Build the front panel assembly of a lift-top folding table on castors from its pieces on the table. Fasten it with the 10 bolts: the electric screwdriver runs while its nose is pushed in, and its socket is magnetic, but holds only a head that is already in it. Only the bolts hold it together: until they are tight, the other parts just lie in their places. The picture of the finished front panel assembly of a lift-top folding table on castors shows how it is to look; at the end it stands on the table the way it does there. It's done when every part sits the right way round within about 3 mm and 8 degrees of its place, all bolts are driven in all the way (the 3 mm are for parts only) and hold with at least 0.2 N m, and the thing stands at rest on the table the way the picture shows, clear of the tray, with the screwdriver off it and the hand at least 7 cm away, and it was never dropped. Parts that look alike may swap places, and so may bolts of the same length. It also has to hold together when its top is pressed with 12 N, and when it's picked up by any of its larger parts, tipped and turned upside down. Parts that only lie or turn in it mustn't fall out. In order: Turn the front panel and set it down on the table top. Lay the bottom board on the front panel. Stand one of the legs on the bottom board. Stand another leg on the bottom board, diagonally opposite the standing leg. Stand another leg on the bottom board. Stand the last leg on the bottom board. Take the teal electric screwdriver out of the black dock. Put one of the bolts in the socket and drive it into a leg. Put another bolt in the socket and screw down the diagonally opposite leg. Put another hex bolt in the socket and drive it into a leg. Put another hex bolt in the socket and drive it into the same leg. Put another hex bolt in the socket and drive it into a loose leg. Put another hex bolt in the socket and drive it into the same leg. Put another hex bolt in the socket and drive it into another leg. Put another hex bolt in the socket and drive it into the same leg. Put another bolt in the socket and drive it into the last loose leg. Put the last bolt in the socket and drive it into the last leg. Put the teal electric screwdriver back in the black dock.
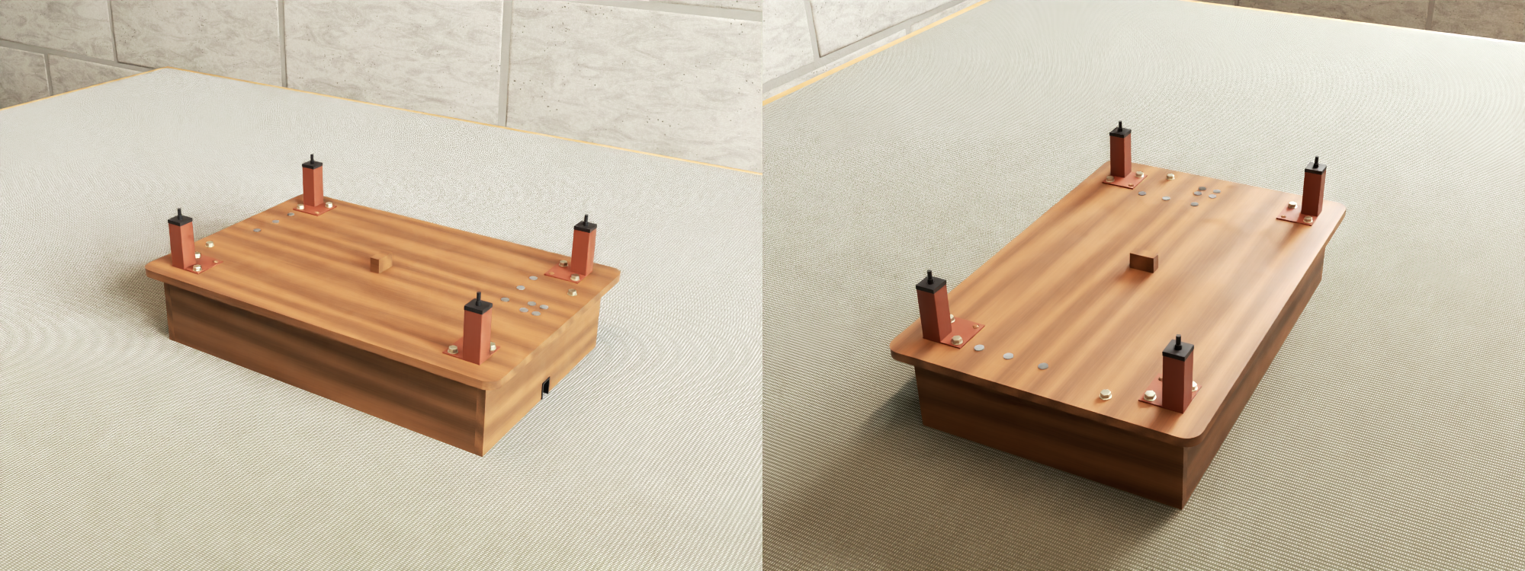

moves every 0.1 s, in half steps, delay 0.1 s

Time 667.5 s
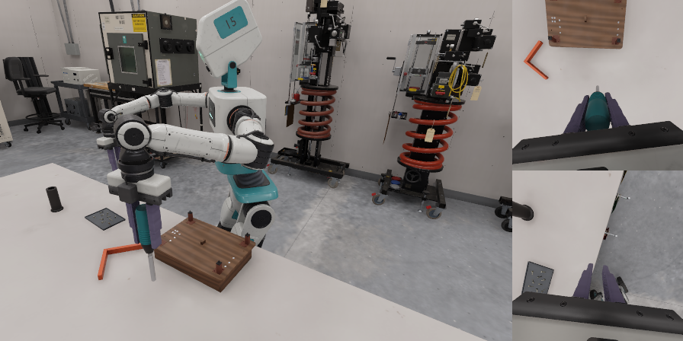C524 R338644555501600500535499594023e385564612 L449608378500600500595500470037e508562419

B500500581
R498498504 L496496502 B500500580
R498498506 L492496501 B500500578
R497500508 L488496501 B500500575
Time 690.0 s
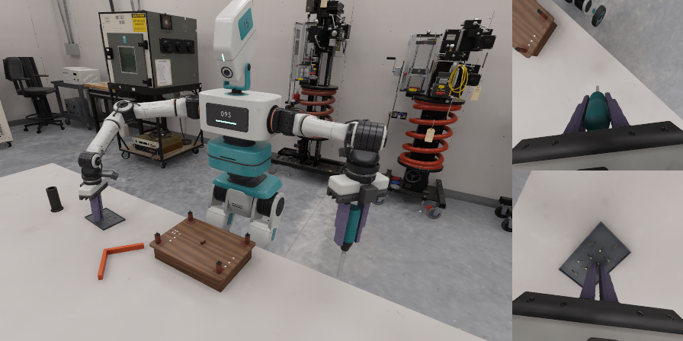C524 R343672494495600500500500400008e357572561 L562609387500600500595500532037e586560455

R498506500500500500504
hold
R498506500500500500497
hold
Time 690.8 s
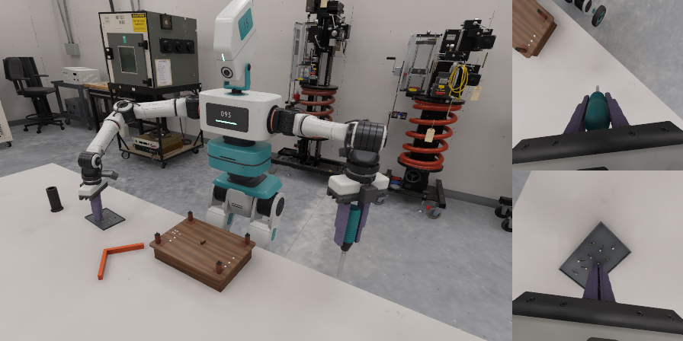C524 R343672494494600500500500400001e357572561 L562609387500600500595500532037e586560455

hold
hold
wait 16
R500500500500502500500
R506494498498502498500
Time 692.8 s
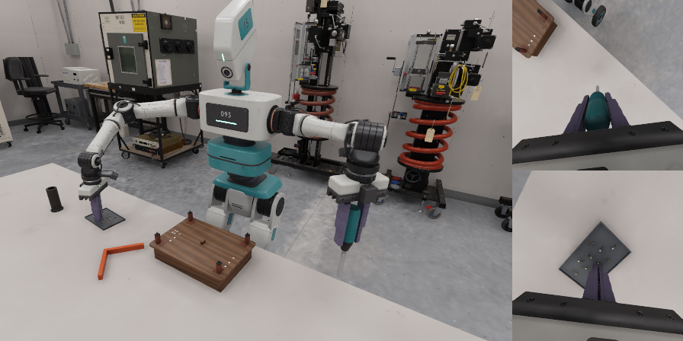C524 R343672494495600500500500400002e357572561 L562609387500600500595500532037e586560455

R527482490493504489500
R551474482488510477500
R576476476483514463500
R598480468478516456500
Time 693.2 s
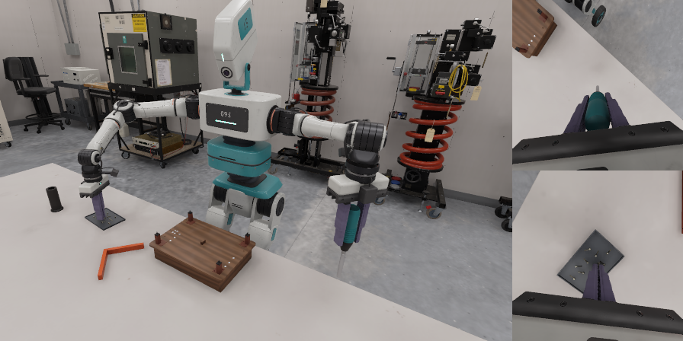C524 R349669492503600495495495400002e357571563 L562609387500600500595500532037e586560455

R605480463478516452504
R603478461478516448500
R605478461479516445500e501522512
R605476463482516447500
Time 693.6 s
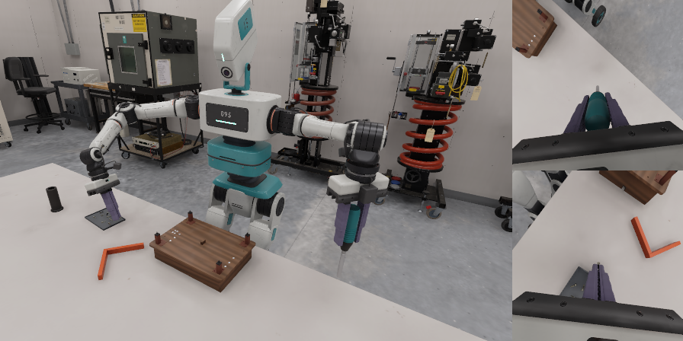C524 R370664484536591477479484403002e356575569 L562609387500600500595500532037e586560455

R605474463484514447500
R606474465485512445500
R604476465485512445500
R602476466487510445500
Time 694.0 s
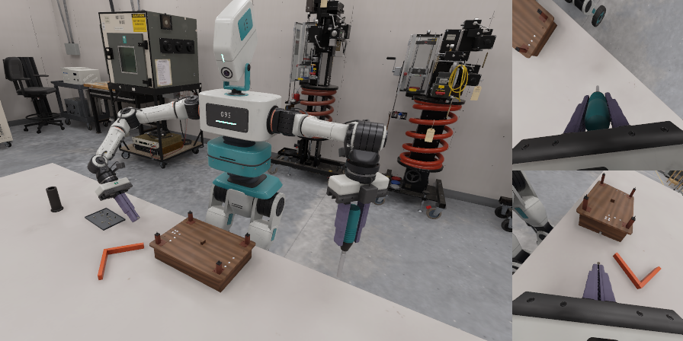C524 R394659476564567462463484409002e357582569 L562608387500600500595500532037e586561455

R600472468487508445500
R600470468489506445500
R593476464492506452500e530558471
R587482463493504464500
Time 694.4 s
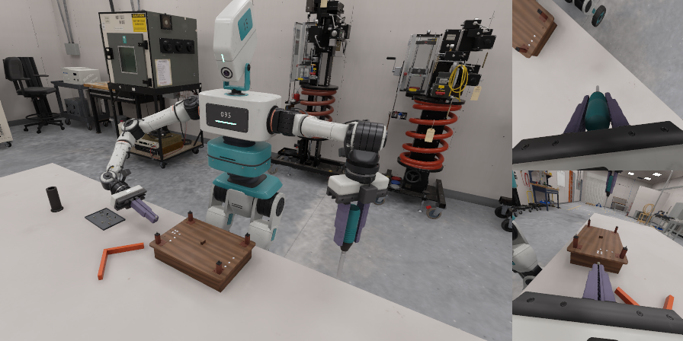C524 R416653468582532453452494412002e362596566 L562609387500600500595500532037e586561455

R581490461494502478500
R575500460
R571504460500500498500
R565504463
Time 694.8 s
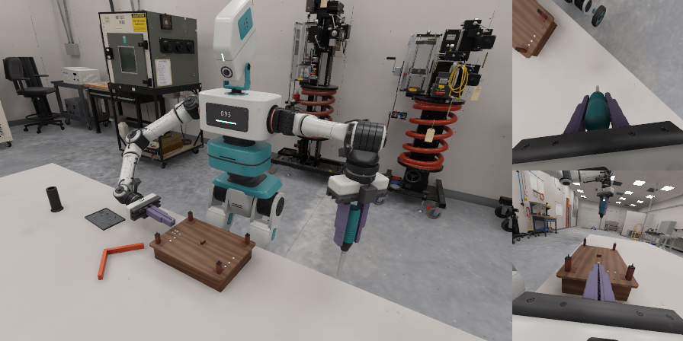C524 R434651460586515451450500413002e368605559 L562609387500600500595500532037e586560455

R552508472
R537510481
R521514488
R510514495
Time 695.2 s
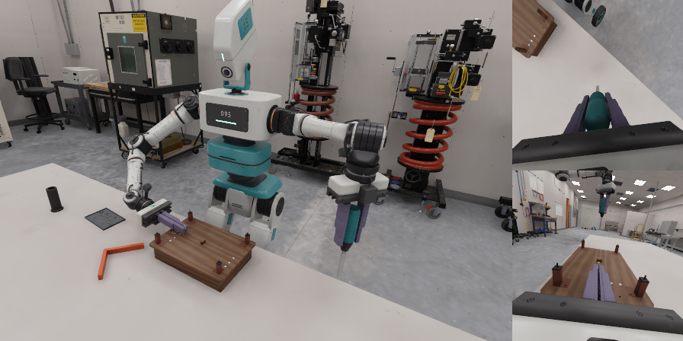C524 R445652453586514451450500413002e373609552 L562609387500600500595500532037e586560455

R504514500e503502494
R500516500
R500518500
R500522500
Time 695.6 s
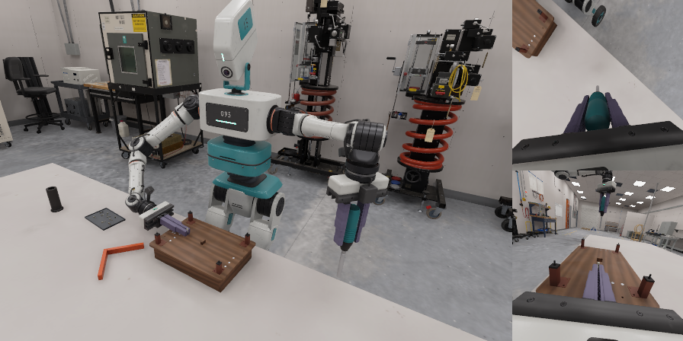C524 R447654452586513451451500413002e374610550 L562608387500600500595500532037e586560455

hold
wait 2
R500522500504502506500
hold
hold
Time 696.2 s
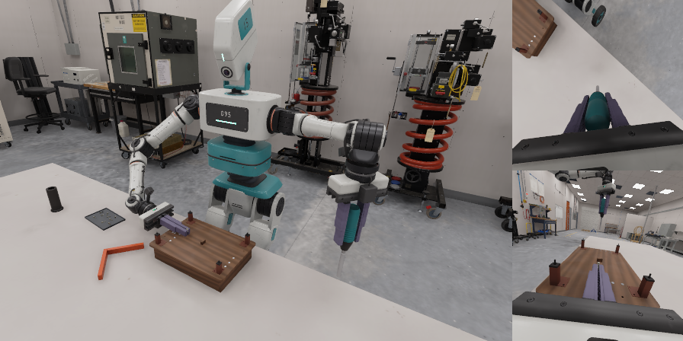C524 R447654452586512451451500413002e375611550 L562608387500600500595500532037e586560455

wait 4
L496500500500498500500
L486500505500492500500
L471500514500482500500
L448498528500468500500
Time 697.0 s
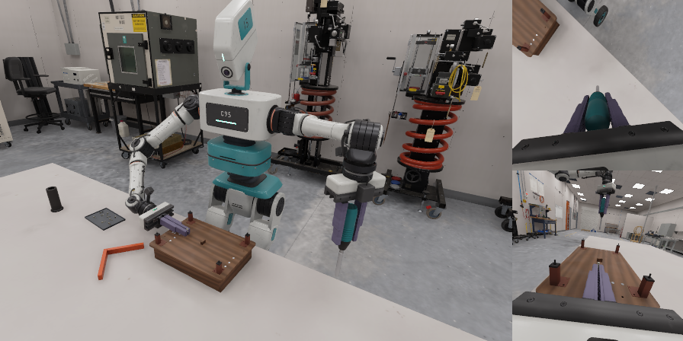C524 R447654452586512451451500413002e375611550 L560609389500600500593500536037e586561456

L429498540502456500500
L417498545502450502500
L414502547502448502500
L414504547502446502500
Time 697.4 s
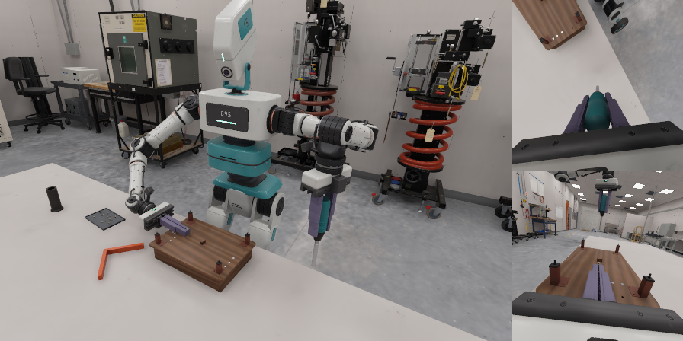C524 R447654452586512451451500413002e375611550 L542609399500600500573500569037e587562456

L414504547502444502500
L416504547500444500500
L414504547500444500500
L414502547502444502500e470492480
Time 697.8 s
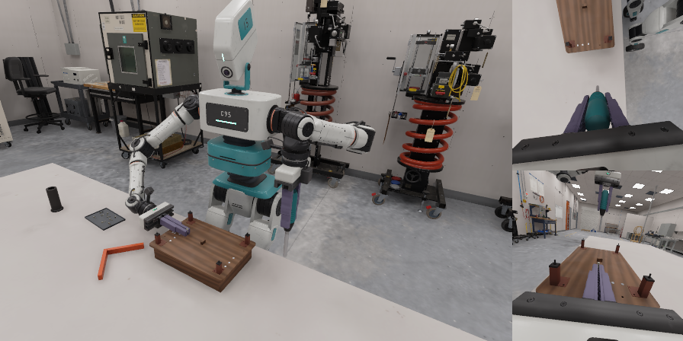C524 R447654452586512451451500413002e375611550 L526610409500600500543500590037e584562454

L414500547502444502500
L414500549500444502500
L414504549500444500500
L416504547502446500500e450490476
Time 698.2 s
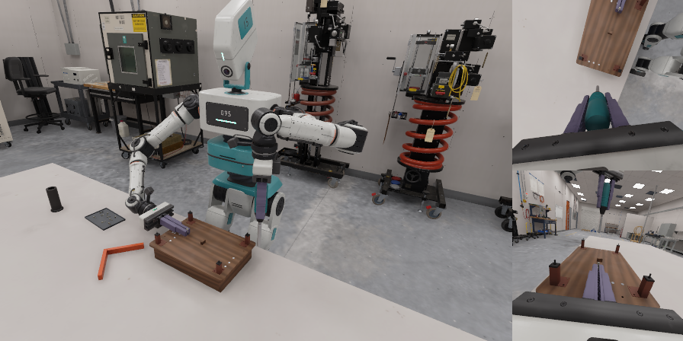C524 R447654452586512451451500413002e375611550 L507610420500600500502500600037e576561449

L416504549502446502500
L414502551500444502500
L414504549500444500500
L412504547500444500500
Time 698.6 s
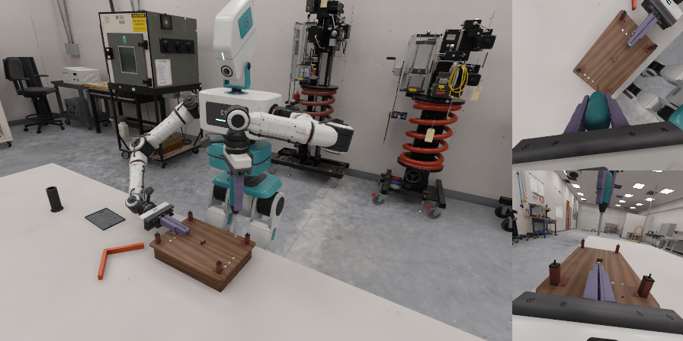C524 R447654452586512451451500413002e375611550 L488611431499600500461499592037e563559443

L410504548500444502500
L412502547500444502500e421486490
L413500545500444502500
L415500545500444500500
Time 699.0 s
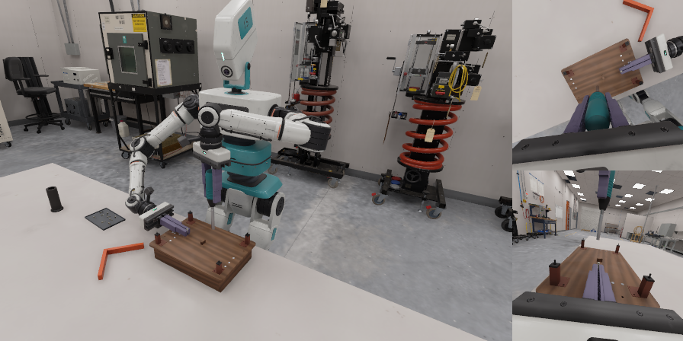C524 R447654452586512451451500413002e375611550 L466612443499600500423499564037e541556440

L417502545500446500500
L421508543500450502500
L431512536500456502500
L454522524500470502500
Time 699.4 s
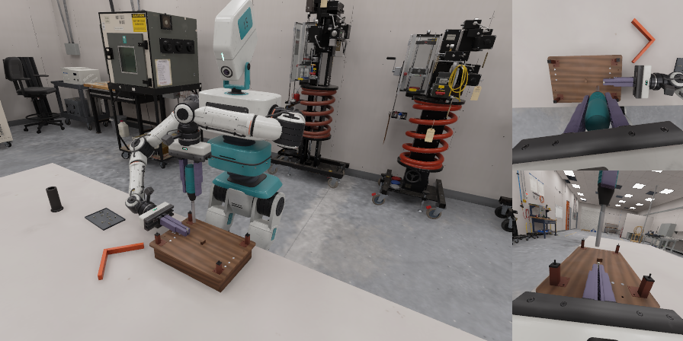C524 R447654452586512451451500413002e375611550 L451613452500600500406500535037e527555441

L473528514500484502500
L490524505
L498512500500498500500
L500504498
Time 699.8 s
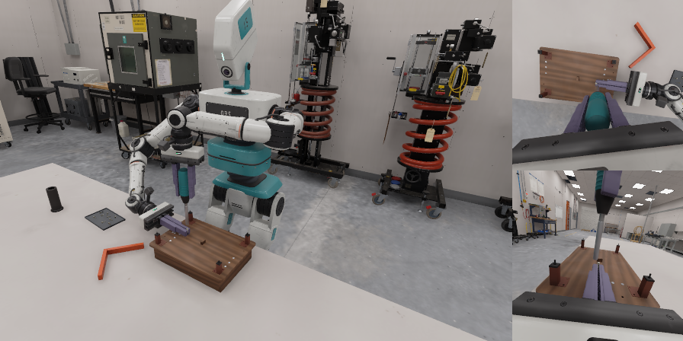C524 R447654452586512451451500413002e375611550 L446619455499600500403499524037e521557442

hold
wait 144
L500500498
L502502494
L503504490
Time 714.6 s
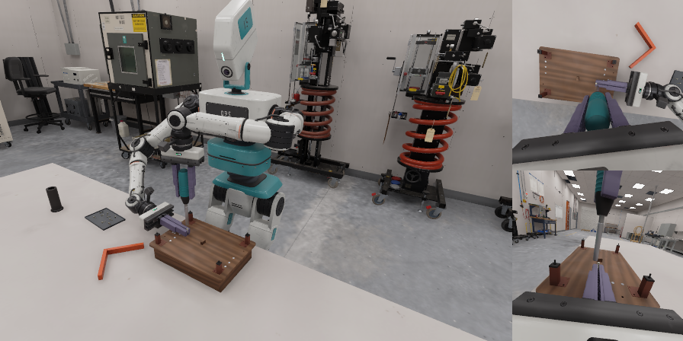C524 R447654452586512451450500413002e375611550 L446619455499600500403499524037e521558442

L501506486
L501508486
L501510490
L500510496
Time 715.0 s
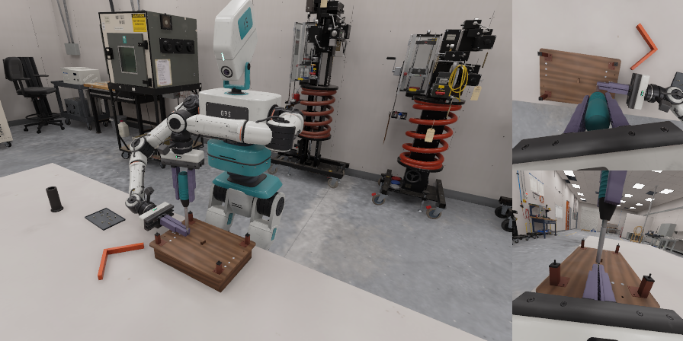C524 R447654452586512451450500413002e375611550 L447621452499600500403499524037e521558442

L500512498
L500514498
L500514498
L498514498
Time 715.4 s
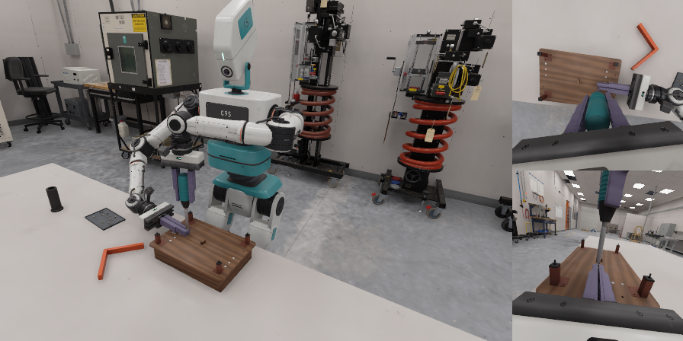C524 R447654452586512451450500413002e375611550 L447622452500600500403500524037e521559442

L498514500
hold
L500506500
L500502500
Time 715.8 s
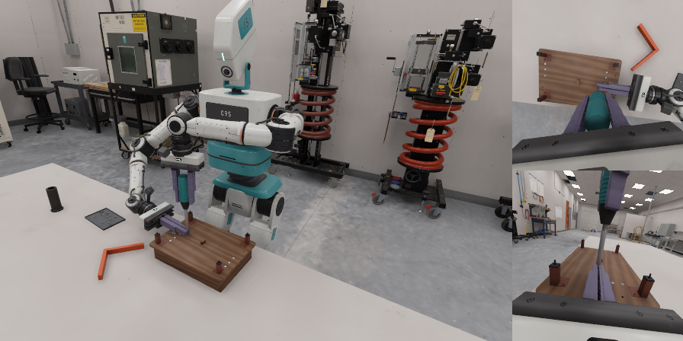C524 R447654452586512451450500413002e375611550 L446622452499600499403499524037e521559442

L500500500
L502500498
R498522500504500506504
hold
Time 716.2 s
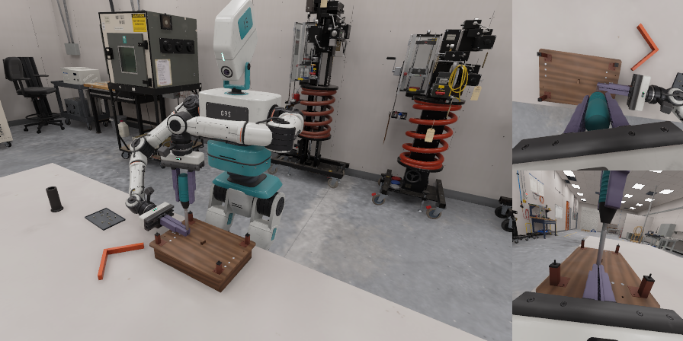C524 R447654452586512451450500413001e375611550 L447622452499600500403499524037e521559442

L500502500
hold
hold
hold
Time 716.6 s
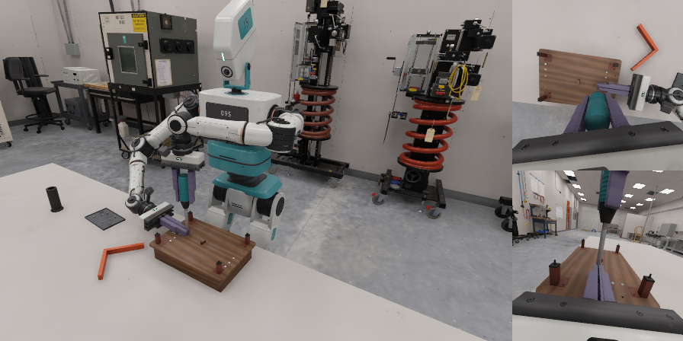C524 R447654452586512451451500413001e375611550 L447622452499600499403499524037e522559442

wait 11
R498522500504502506515
R498522500504502506512
hold
hold
hold
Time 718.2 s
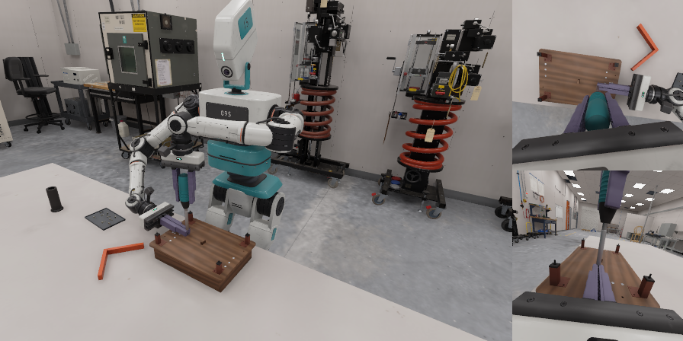C524 R447654452586512450450500413010e375611550 L447622452499600499403499524037e522559442

hold
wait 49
R502520506 L500498498
R502518506 L500496498
R501512508 L500488498
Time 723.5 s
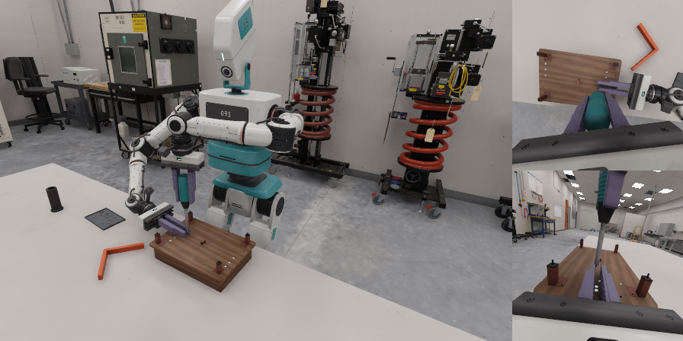C524 R446654451586513450450500414013e375611550 L447622452499600500403499524037e522559442

R501504508 L500482498
R493498507 L498480500
R485492509 L496482500
R473490516500500500500 L488486503
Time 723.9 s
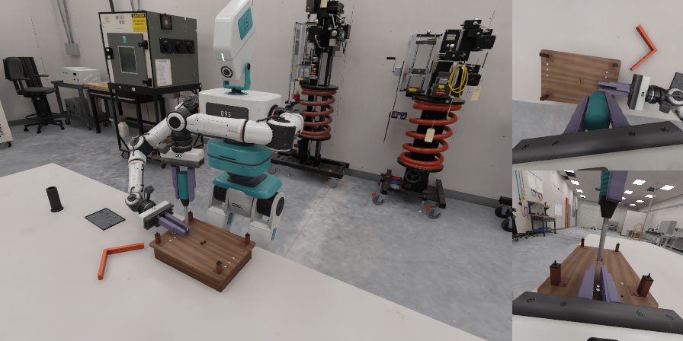C524 R446654453586515450450500413013e374610551 L447619452499600500403499524037e521558442

R460492523 L482494503
R442492531 L476498502
R431490538 L474502502
R427492542510500499500 L472502504
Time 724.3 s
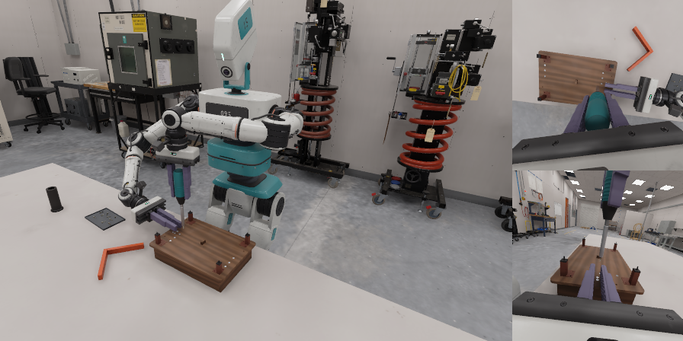C524 R435652458585515450450500414013e370607557 L442618452499600500403500524037e518557443

R425496540520502498500 L470502502
R429500534534508495500e470454525 L470502502498500502500
R432506528550512494500 L472502504
R436510523560516493500 L472502504
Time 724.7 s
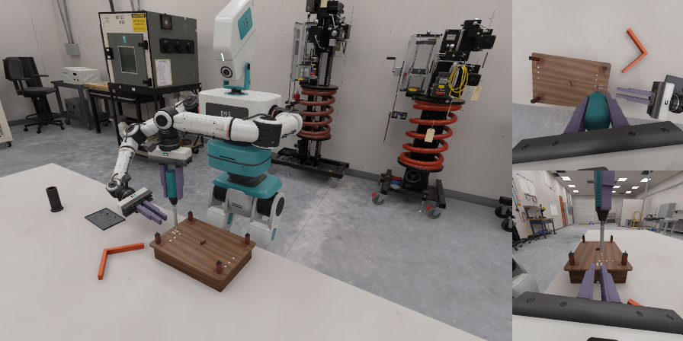C524 R418651467583525451445523420013e362596565 L435619453499600499403499524037e511558445

R440514521568518492496 L474504500
R442518521570524494500 L478508496
R440518521570528494500 L479512490
R438518523568532494505 L483514487
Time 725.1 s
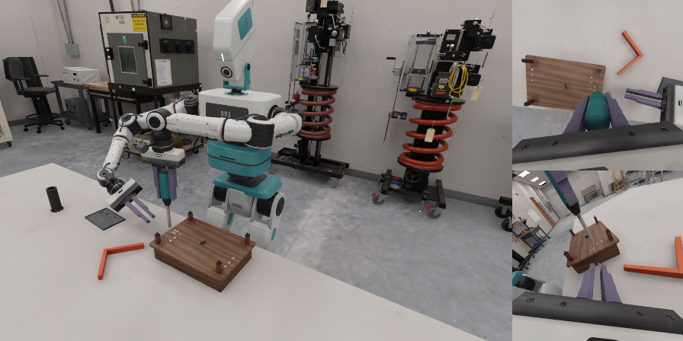C524 R404655472577545454436561453012e358585567 L430621452499600499403499524037e506559447

R438516521566534497500 L485514487
R440514521564538499500 L487510489
R442514523562540499500 L491506493
R440514523560544499500e495454492 L496502496
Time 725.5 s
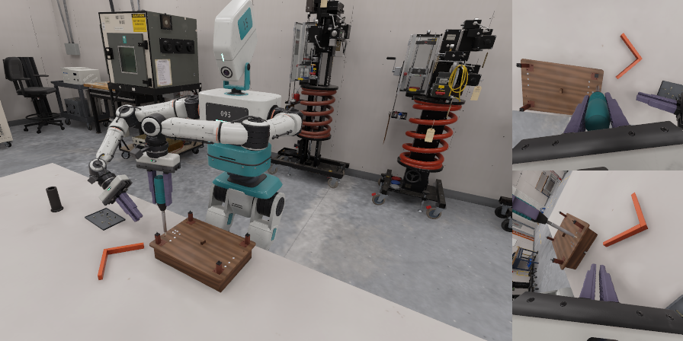C524 R393657477568562460432573498008e357578567 L427624450499600499403499524037e503560448

R436514523558548499500
R436514521556550501500
R436514523554552504500e499472492
R438512521551554506500e500484500 Le498492502
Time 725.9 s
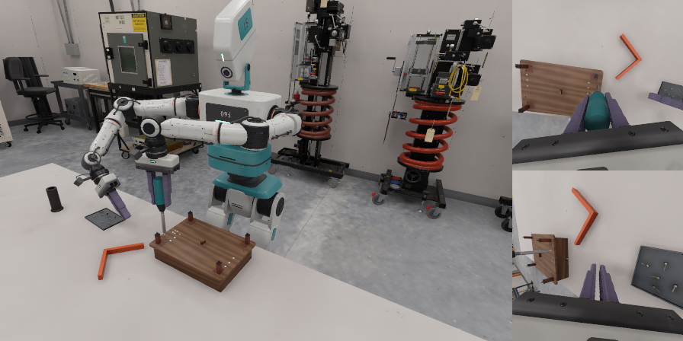C524 R379660482554578468442562552008e356569566 L427624450499600499403499524037e503560448

R438512523547558506500e500492502
R438512521545560508500e500490498 Le498494500
R436512523543562511500e500492496
R436512523539564513500e502492494
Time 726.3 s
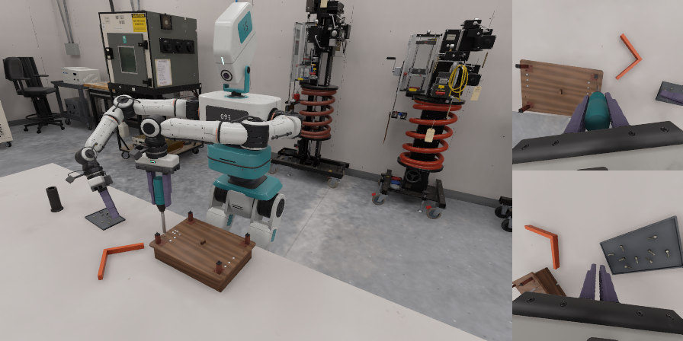C524 R365662486538590477472535589008e356567566 L427623450499600499403499524037e503560449

R436514523535564513500
R434508521531566515500e501494492
R434504523530566518500e500498494
R442508525525562516500
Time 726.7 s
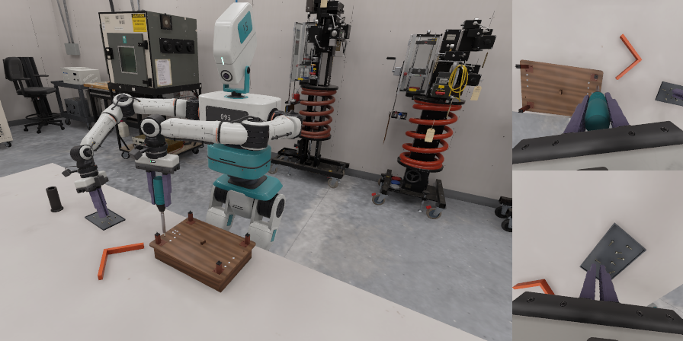C524 R351665491519597487517509598008e356565564 L427624450499600499403499524037e503560449

R447508518519554516500e501502490
R461506513513540513500
R475502510507526509500
R489502507504514506500
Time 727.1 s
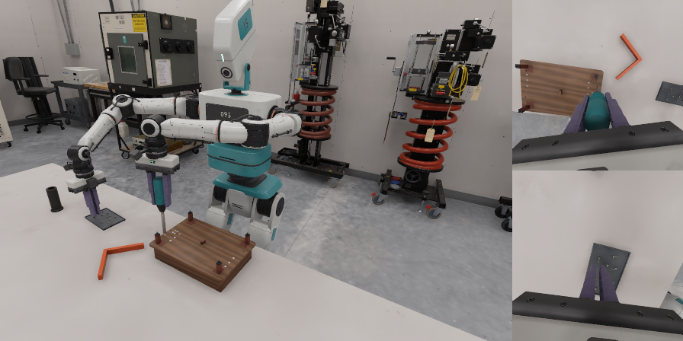C524 R341666495506600496550500586008e357566562 L427624450499600499403499524037e503559449

hold
hold
hold
hold
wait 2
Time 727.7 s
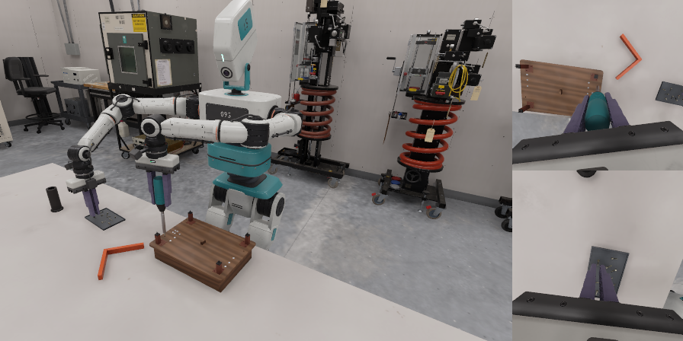C524 R340667496505600497554500584008e357565562 L427624450499600499403499524037e503559449

hold
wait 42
R500504500
R500510500 L502502502
R502516500 L502506502
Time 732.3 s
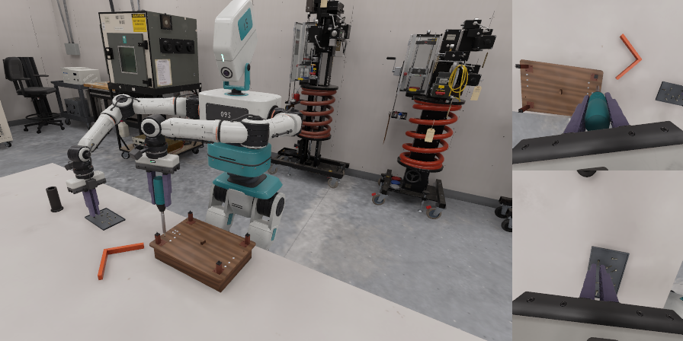C524 R340668496505600497554500584008e357566561 L427624450499600499403499524037e503559448

R502520500 L502506500
R502518500 L502504500
R500514500 L502506500
R500510500
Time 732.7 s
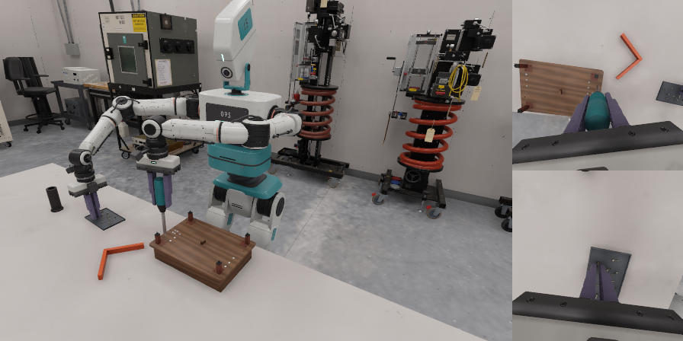C524 R340671496505600497554500584008e357567560 L427625450498600499403499524037e504559448

R500506500 L500504500500500498500
hold
hold
hold
